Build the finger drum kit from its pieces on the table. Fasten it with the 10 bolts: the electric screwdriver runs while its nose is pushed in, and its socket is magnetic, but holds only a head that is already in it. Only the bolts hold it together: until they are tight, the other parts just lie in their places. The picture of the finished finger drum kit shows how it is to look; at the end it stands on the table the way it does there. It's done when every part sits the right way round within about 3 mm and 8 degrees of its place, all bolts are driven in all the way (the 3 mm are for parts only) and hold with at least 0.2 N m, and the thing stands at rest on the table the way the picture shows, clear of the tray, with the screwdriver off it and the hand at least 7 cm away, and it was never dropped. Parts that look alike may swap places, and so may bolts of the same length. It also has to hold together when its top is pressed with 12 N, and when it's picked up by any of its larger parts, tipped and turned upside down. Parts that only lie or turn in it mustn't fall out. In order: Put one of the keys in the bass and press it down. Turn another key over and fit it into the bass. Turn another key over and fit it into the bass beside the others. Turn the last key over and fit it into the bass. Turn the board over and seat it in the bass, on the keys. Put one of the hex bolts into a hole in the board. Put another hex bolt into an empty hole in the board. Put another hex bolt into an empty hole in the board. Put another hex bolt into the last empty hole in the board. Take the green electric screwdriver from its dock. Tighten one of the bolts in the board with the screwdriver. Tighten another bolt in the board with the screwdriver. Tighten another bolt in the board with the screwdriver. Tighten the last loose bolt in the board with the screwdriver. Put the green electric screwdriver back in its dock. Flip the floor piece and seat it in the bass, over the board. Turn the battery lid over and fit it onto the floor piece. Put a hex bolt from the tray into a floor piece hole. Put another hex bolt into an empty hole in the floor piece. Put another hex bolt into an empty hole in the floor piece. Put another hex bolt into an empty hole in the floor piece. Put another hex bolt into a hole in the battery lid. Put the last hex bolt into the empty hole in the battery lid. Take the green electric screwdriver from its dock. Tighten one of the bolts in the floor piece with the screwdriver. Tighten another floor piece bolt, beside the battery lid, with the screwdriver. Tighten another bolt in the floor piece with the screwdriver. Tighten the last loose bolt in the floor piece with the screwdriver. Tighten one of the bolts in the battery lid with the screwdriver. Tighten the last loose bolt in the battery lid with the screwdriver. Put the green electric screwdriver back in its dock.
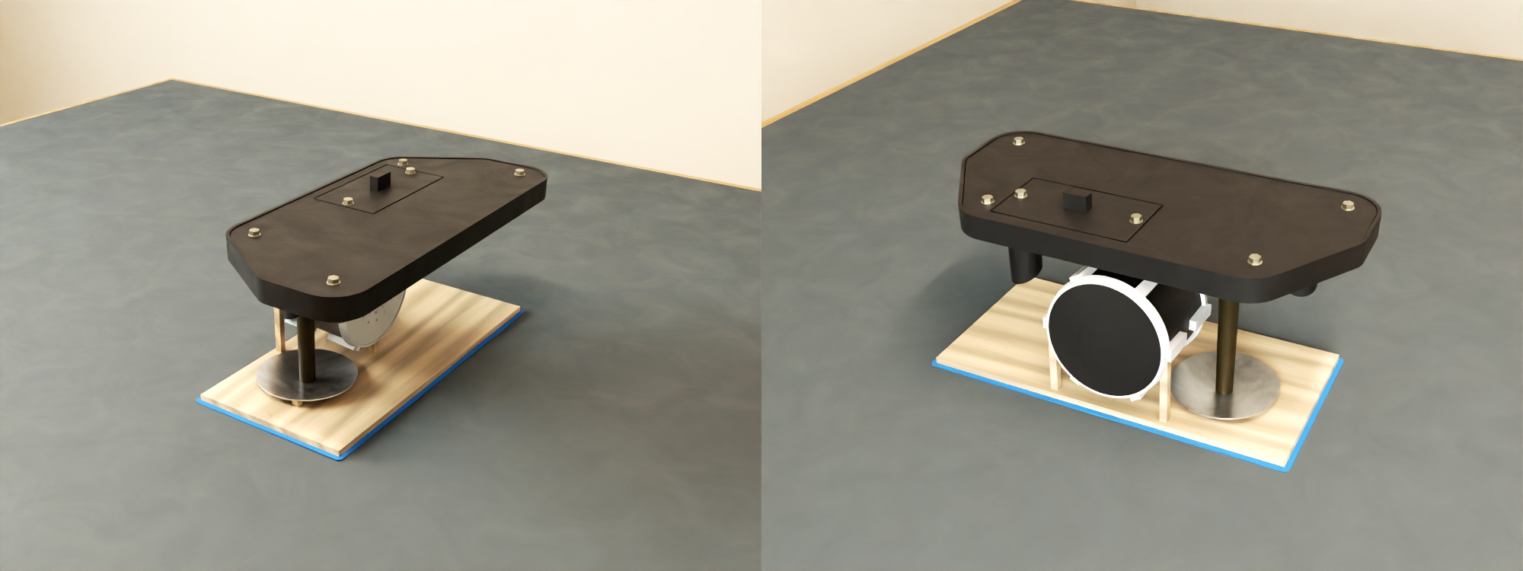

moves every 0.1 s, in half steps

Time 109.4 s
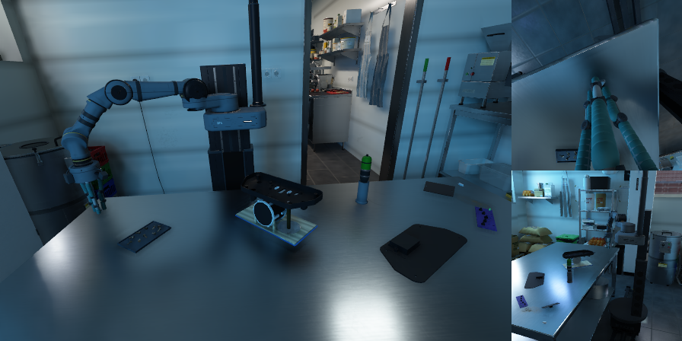C522 R330623475500600500462500592022e368511497

R500508500
R500508500
R500500500
hold
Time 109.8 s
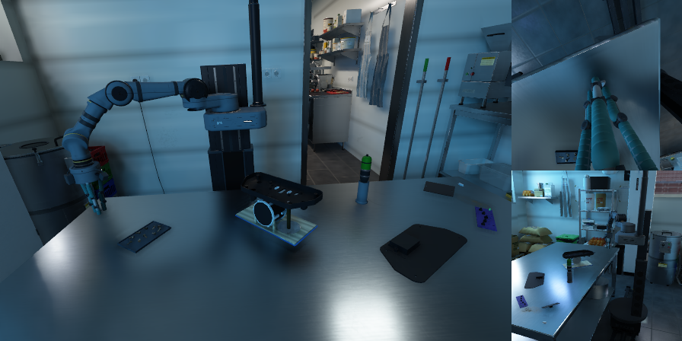C522 R330624475500600500462500592022e368512497

hold
hold
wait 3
R500500500500500500494
R500498498
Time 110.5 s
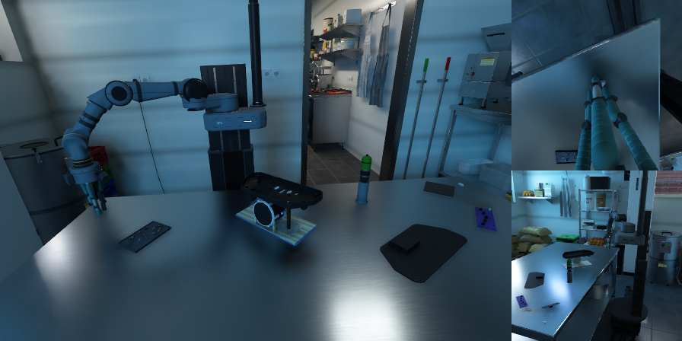C522 R330624475500600500461500592021e368512497

hold
R500498500
R500498500500500500493
hold
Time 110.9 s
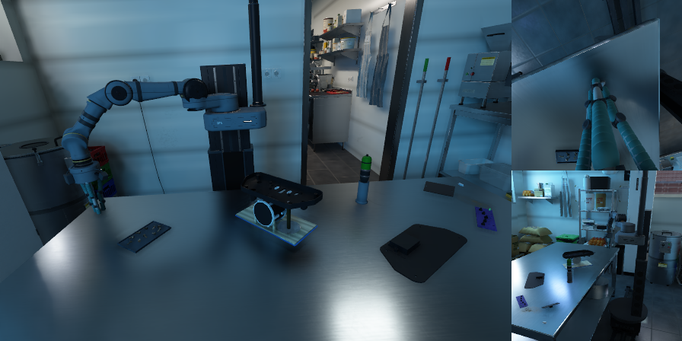C522 R329624475500600500462500592015e368511497

R500498500
hold
hold
hold
R500500500500500500506
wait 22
R500498500
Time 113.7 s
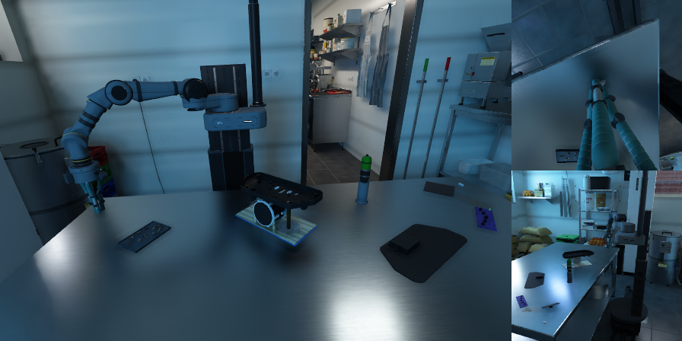C522 R329623475500600500461500592013e368511497

R500484500498502498500
R500470500491504496500
R502470500475510485500
R504480499456516472500
